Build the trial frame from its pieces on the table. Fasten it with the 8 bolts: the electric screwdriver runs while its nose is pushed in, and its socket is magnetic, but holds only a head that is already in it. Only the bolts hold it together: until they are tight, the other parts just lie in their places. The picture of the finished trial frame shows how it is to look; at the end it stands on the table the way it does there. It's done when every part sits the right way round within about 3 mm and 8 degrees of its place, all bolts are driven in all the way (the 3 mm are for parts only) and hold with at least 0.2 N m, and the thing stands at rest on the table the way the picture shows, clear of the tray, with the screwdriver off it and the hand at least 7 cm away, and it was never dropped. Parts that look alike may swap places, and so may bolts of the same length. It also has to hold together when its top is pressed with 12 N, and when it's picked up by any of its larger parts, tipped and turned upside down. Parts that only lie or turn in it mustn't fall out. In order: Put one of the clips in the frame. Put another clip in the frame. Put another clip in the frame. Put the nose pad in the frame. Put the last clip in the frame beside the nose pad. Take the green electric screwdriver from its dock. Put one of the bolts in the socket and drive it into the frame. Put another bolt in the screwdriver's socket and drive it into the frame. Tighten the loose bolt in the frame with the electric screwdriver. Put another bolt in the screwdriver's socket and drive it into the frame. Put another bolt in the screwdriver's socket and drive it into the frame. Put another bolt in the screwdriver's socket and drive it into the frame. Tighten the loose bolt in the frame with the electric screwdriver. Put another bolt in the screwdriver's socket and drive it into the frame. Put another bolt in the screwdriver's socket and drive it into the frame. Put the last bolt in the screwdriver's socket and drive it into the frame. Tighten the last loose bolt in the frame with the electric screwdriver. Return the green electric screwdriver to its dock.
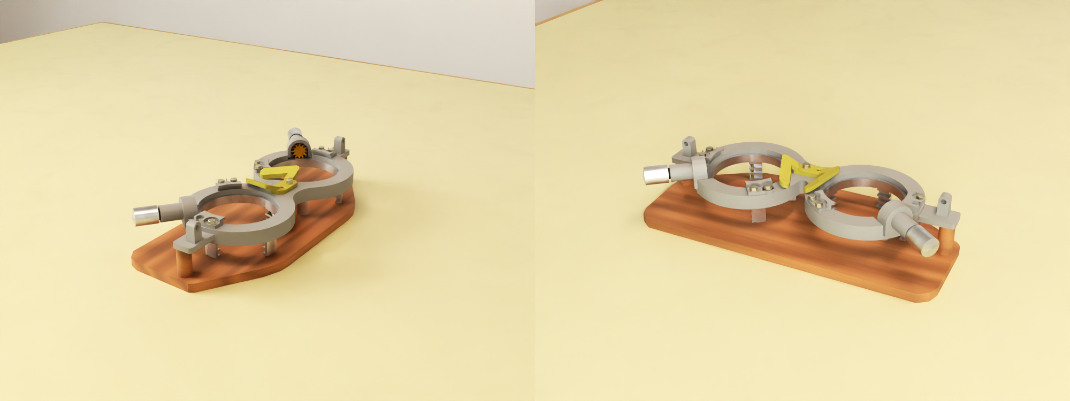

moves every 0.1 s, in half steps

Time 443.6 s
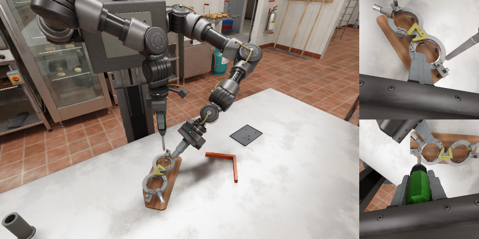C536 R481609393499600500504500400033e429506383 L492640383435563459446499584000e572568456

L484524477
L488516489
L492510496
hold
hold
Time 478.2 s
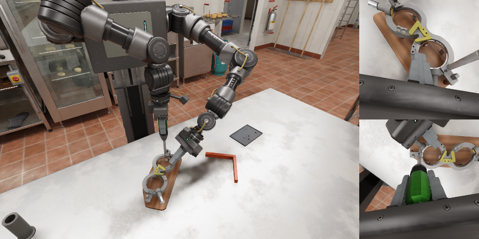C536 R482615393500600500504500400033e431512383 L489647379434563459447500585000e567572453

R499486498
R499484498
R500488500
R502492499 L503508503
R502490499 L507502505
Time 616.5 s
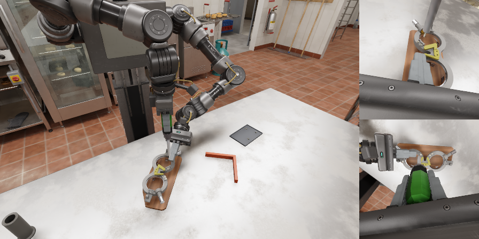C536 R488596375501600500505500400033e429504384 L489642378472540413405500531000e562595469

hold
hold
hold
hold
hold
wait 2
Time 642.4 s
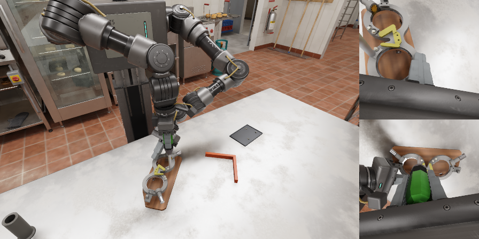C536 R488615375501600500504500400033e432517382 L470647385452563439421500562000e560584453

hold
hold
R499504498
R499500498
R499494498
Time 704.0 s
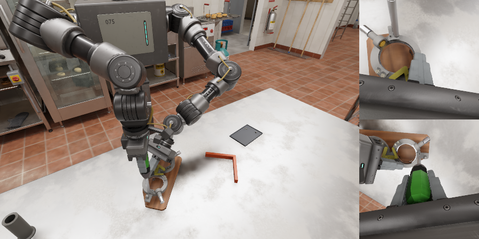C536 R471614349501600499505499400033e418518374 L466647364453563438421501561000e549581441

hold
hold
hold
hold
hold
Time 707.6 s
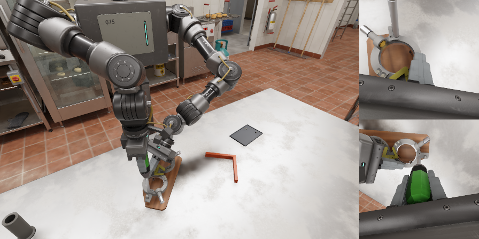C536 R470613349501600499505499400033e418518373 L466647364453563439421500561000e549581441

R500484500
R500488500
R500492500 L501508504
R502490499500502500500 L504504507
R502486506500506500500 L509494511504500499500
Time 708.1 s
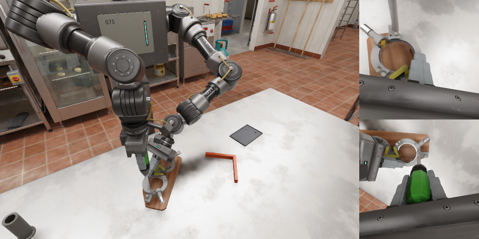C536 R471610349501600499503499400033e418516374 L467647365453564439421500561000e549581441

R505482519500508500500 L517482517
R509478536500514500500 L529472525506500495500
R511474551500522500500 L544470534509500490514
R515476568500532500500 L559470542514502488510
R519480583501538502500 L574474548518502485500
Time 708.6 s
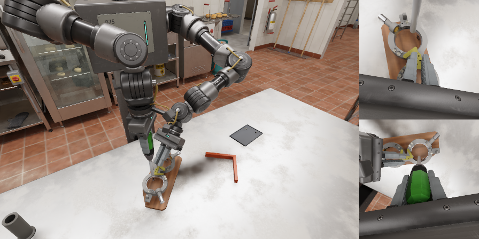C536 R473605360501600499486499401033e417512374 L476641372457571444421501562010e558572443

R523482590501540502500 L583482550523500481500
R524480595500542500500 L592486554525500480500
R523480593502542499500 L596492556525502480500e536436512
R526480590502542499500e529486520 L596496556525502480500
R526482590501542502500e540474529 L597498554523500481500
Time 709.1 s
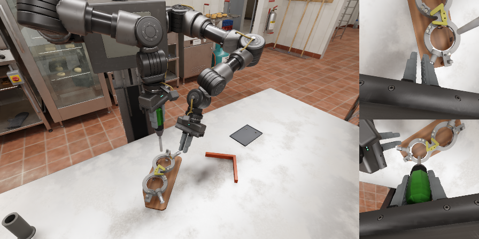C536 R480601384501600499449500414033e422510377 L501637386471587461422502562010e569556447

R525482593501542502500 L599498556522500482500
R524480595500542500500 L597502557522502482500
R521480591500540500500e539476538 L594504554522502482500
R516484578500534500500e535470539 L596504553522500482500
R511488564500528500500 L596504553522500482500
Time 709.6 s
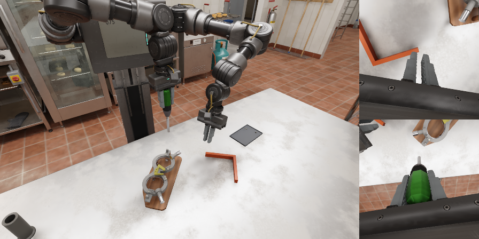C536 R486596410500600499420499440033e433505387 L529638402487597480422502563010e577547456

R509490542502518499500 L595504551520502483500
R506494523502512499500 L596504553521502485500
R500498510 L596500553523500484500
L592500554522500482500e510476515
L594500554520502483500
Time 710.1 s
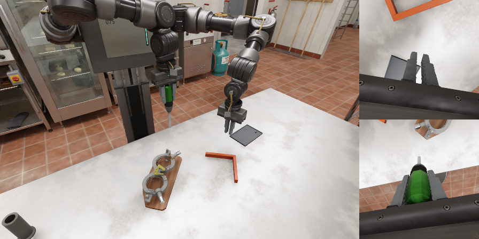C536 R487595415501600499416500446033e436504389 L555638417501600499424501564010e582541462

L596502556520502483500
L596506556520500483500
L593512553522500482500
L592520551522500482500
L589526551520502483500
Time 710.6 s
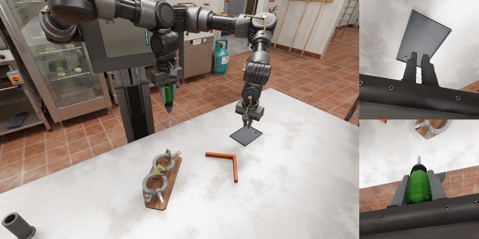C536 R487595415501600499416500446033e436504389 L581642431516597518424500565010e584540466

L580532546518502485500
L570534541517500486500
L555532535514500488500
L539526525509500492500e494514489
L523520515505502493500
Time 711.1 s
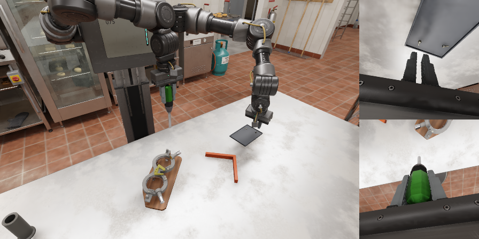C536 R487595415501600499416500446033e436505389 L596650440525592530424499565010e583546464

L509512505
R500496500 L501506502502500499500
hold
hold
hold
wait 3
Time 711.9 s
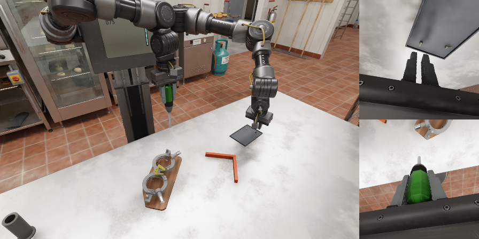C536 R487595415501600499416500446033e435505389 L597651441526591531425499566010e582547463

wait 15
L498500501
L500504500
L500512500
L500520500
L500522500
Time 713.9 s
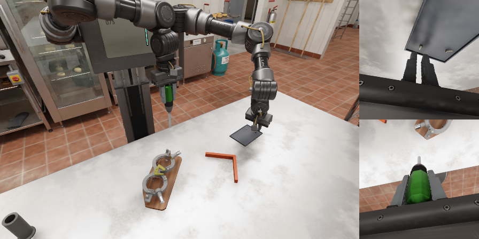C536 R487595415501600499416500446033e435505389 L597654441526591531425499566010e581549463

L500522500
L498516501
L500508503
L501504502
hold
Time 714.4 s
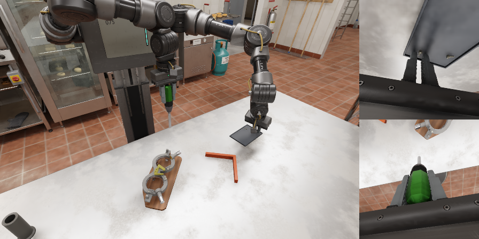C536 R487595415501600499416500446033e435505389 L597657441527591531425499566010e581551462

hold
L500502500500500500490
hold
hold
hold
hold
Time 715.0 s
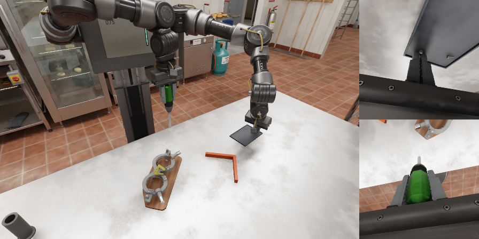C536 R487595415501600499416500446033e435505389 L597657441527591531425500566002e581551462

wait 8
L498500501
L498496501
L494488499497500503500
L483478496495500504500
L464476491492500509500
L444478486487500516500
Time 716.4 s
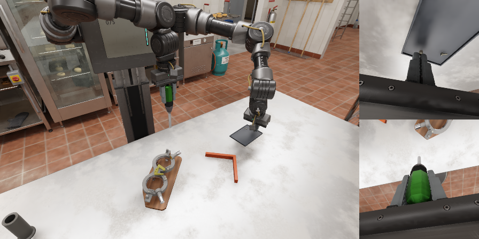C536 R487595415501600499416500446033e435505389 L593654440523593528425499566002e582548465

L423482483481502521500
L405486480476502528500
L396490478473502530500
L390490477472504531500
L386488475470504533500e514502545
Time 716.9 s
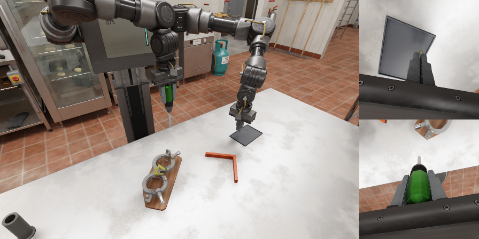C536 R487595415501600499416500446033e435505389 L568650434501600506427496568002e588546476

L384488477470502533500
L384488477469502531500
L386488478469502531500
L386486478469502531500
L388486478469502531500e503530529
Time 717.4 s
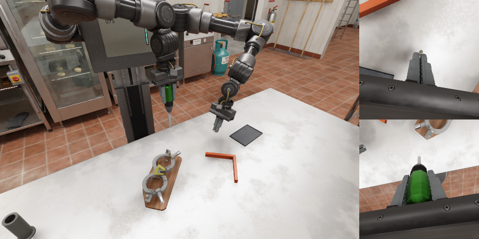C536 R487595415501600499416500446033e436504389 L541647429476595482430496571002e589551486

L388486478467504532500
L389486476467504532500
L389486476467502530500
L391486476469500528500e484556503
L396484475471500527500
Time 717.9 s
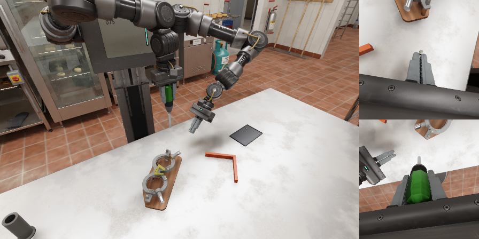C536 R487595415501600499416500446033e436504389 L511643423451576458433497574002e587563489

L409484472475500520500
L423486473482500515500
L441490476488500510500
L462492482494500505500
L479494487
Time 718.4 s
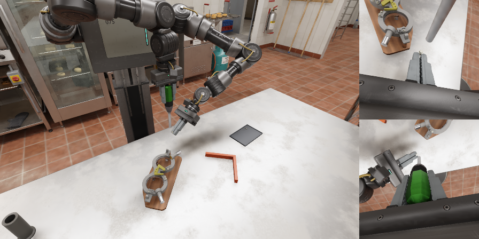C536 R487595415501600499416500446033e436504389 L490639416440559446433500574002e582575484

hold
L496500498
hold
L500500500
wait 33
R500500500
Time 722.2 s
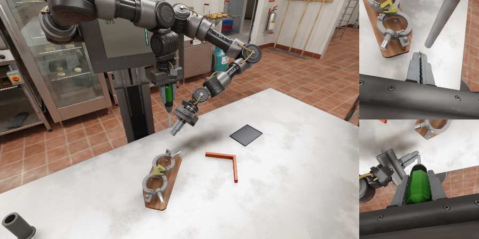C536 R487595415501600499416500446033e436504389 L488639414440559446433500574002e581575483

R499504498
R500512497
R500518497
R500518497
R500514497
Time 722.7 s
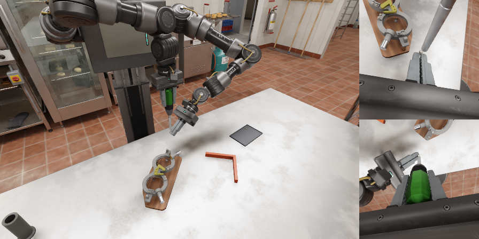C536 R487599414501600499416500446033e436507388 L488639414440559446433500574002e581575483

R502508499 L498498501
R500504500
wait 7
R500498500
hold
R500500500
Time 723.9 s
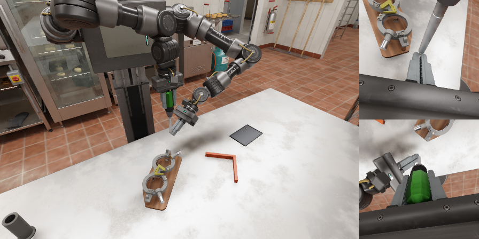C536 R488601414501600499416500446033e437508388 L488639414440559446433500574002e581575483

R500502500500488500500
R500502500500470500500
R500500500500442500500
R498500501500416500500 L500498500
R498498501499402498500e500474513
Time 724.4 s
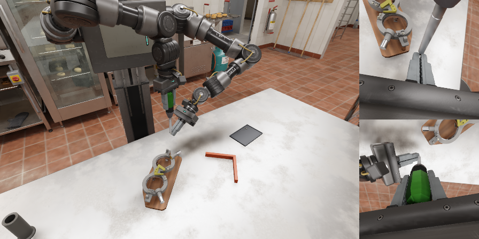C536 R488601414501600500445500417032e437507389 L488639414440559446433500574000e581575483

R497500500500400500500 L500498500498500501500e502496496
R498498501500398500500
R498498501500398500500
R500496500498402501500
R500496500498408501500
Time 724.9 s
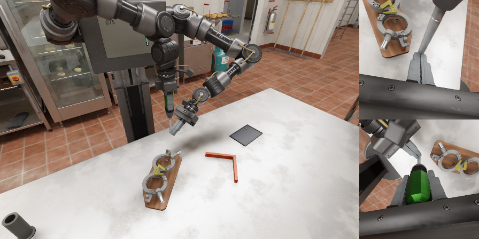C536 R488602414501600500535499406032e437501392 L488639414440558446433500574000e581574482

R500496500501422502500
R498496501500444500500
R498496501500468500500 L500500500
R498494501500488500500
hold
